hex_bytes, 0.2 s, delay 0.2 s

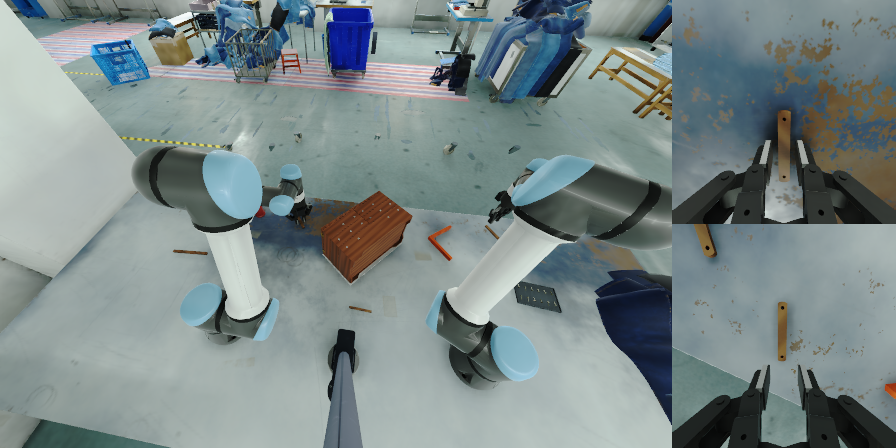R 712 782 624, 0 100 0, -93 0 -37, 30. L -170 831 657, 0 100 0, 90 0 44, 24. Camera 856, 0 80 60, 100 0 0

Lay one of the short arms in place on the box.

800800800800800800A68800800800800800800FF5
